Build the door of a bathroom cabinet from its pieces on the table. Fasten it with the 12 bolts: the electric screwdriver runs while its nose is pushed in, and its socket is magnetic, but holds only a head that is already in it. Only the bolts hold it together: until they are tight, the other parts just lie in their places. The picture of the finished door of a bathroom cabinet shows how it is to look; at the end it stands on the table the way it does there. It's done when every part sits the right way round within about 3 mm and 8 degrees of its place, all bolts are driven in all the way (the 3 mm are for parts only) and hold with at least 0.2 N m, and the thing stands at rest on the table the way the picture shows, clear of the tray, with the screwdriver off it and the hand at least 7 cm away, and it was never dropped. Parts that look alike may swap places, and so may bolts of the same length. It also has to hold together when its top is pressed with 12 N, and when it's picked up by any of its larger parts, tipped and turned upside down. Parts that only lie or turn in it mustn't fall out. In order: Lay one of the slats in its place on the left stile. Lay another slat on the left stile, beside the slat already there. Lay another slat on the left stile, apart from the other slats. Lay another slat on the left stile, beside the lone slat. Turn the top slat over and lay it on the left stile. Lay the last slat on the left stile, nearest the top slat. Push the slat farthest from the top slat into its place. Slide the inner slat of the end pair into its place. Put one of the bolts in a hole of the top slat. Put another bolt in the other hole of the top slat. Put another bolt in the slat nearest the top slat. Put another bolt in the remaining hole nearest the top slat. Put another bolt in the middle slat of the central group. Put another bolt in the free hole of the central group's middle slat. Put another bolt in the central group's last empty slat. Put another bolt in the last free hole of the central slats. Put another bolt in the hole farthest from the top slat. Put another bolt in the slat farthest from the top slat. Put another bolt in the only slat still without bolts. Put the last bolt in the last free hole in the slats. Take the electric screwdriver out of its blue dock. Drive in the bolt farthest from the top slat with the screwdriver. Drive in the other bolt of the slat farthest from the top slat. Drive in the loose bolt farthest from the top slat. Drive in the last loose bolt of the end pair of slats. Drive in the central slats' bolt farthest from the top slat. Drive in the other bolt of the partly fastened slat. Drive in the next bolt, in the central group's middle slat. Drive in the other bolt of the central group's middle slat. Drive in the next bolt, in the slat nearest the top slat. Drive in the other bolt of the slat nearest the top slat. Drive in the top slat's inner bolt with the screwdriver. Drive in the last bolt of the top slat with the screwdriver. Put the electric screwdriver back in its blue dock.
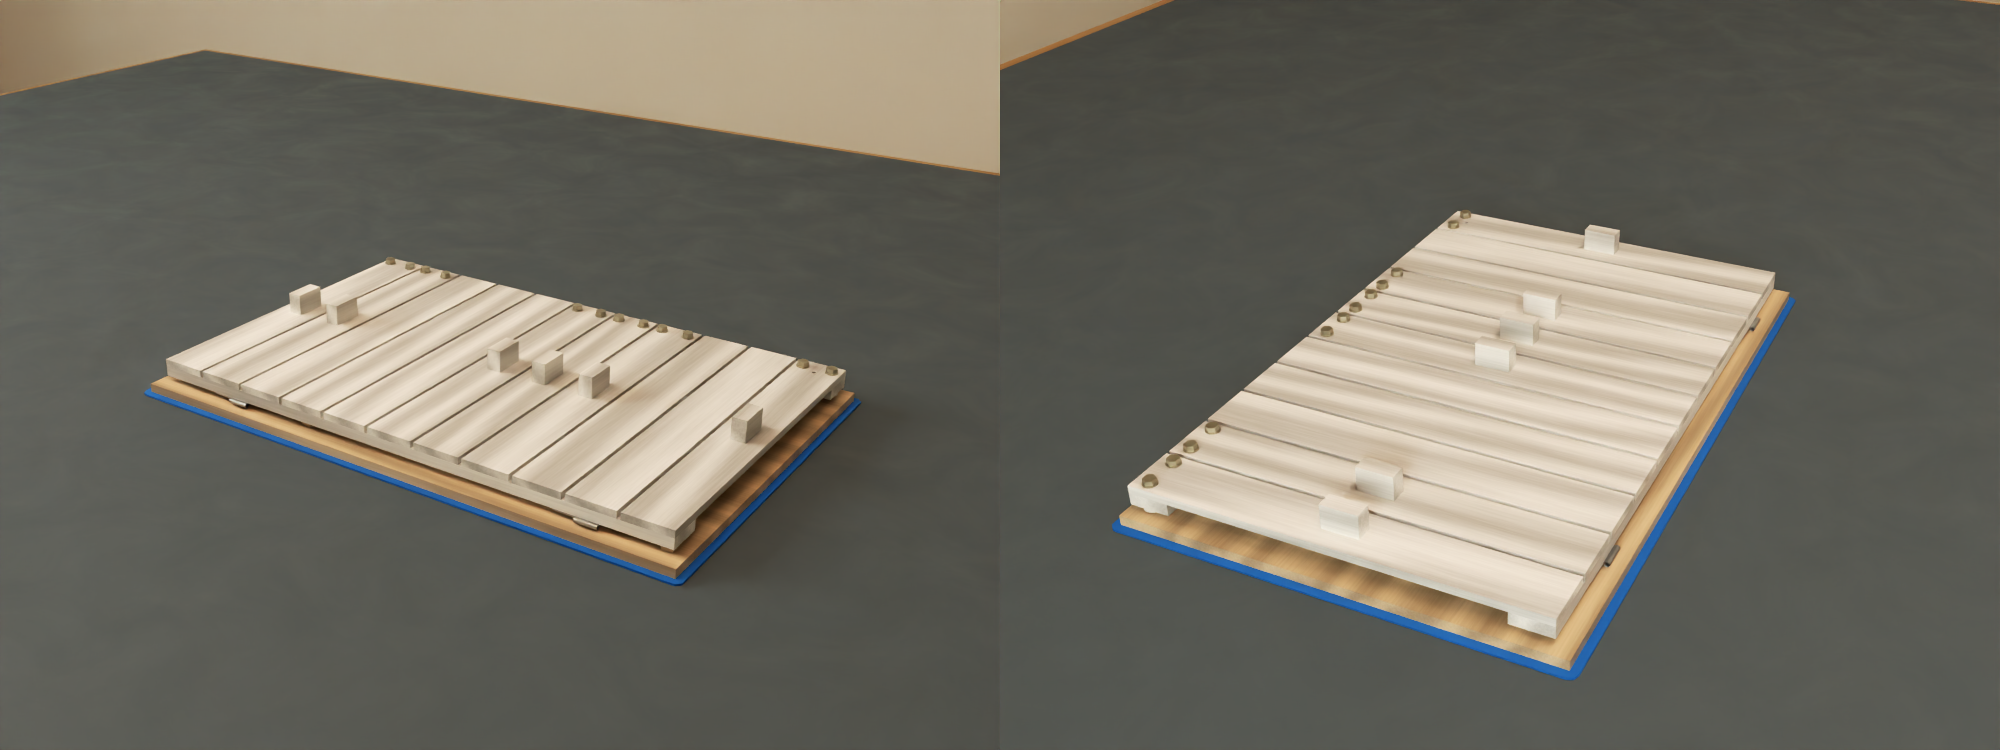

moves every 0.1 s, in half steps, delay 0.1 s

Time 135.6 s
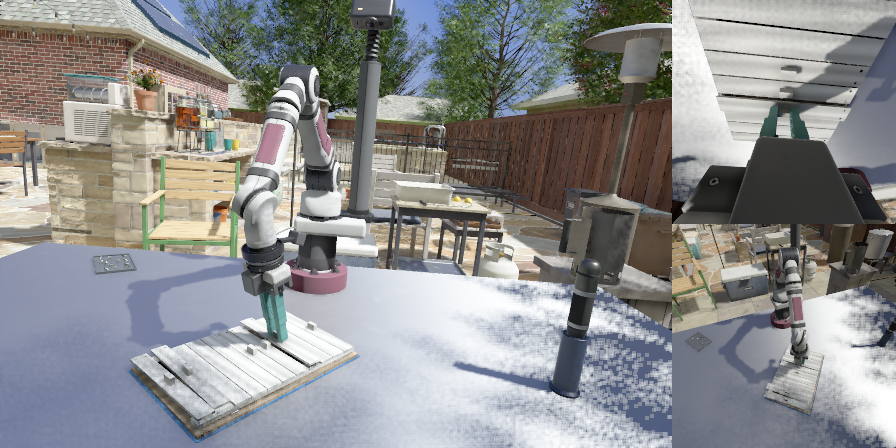C513 R485593422515597517426499568017

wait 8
R500504500
R500506500
R500510500
R500510500
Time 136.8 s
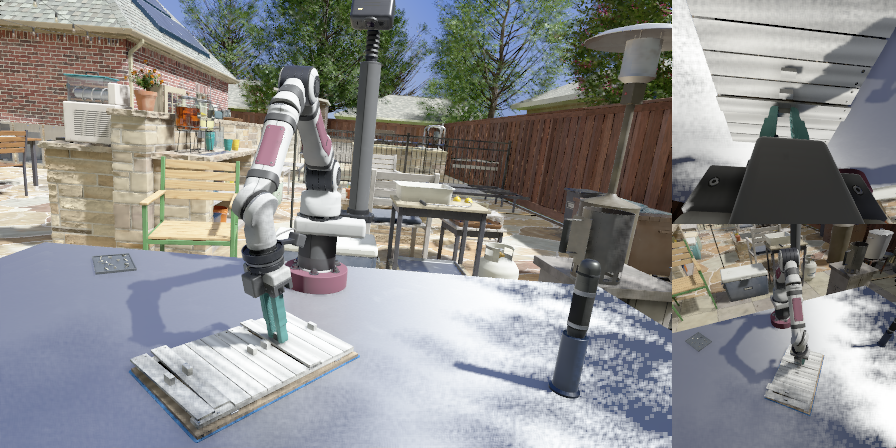C513 R485594422515597517427499568017

R500510500
R500506500
R500504500499500498500
hold
